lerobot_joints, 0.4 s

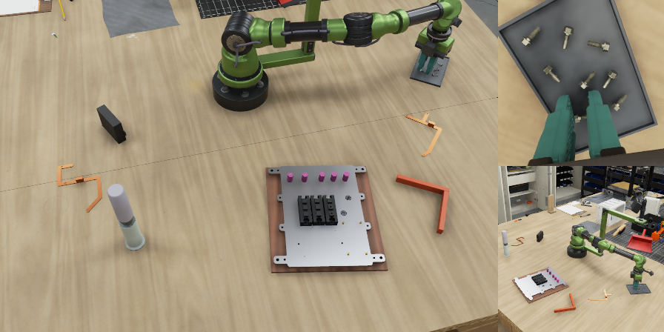R joints -63 79 68 48 -96 97 132, 49 589 17, -1 1 -100, 81 59 0, 17. Camera 1047 -240 1033, -59 15 -79, 24 97 0
{"j1.pos": -62.7, "j2.pos": 78.7, "j3.pos": 68.4, "j4.pos": 48.5, "j5.pos": -96.2, "j6.pos": 96.8, "j7.pos": 131.5, "grip.pos": 19}

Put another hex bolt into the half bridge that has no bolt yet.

{"j1.pos": -62.7, "j2.pos": 77.3, "j3.pos": 68.0, "j4.pos": 48.7, "j5.pos": -95.1, "j6.pos": 97.6, "j7.pos": 122.5, "grip.pos": 12}
